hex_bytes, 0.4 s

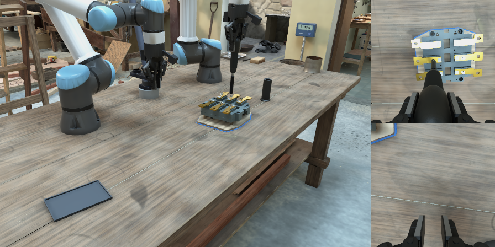R -110 349 1118, 1 100 -1, -53 0 -85, 20. L 194 222 1208, -1 100 1, -65 0 -76, 35. Camera 520, 0 42 91, 100 -1 0

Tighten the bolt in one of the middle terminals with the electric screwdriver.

7FF800800800800800C4A80A7E3846800800800FFF
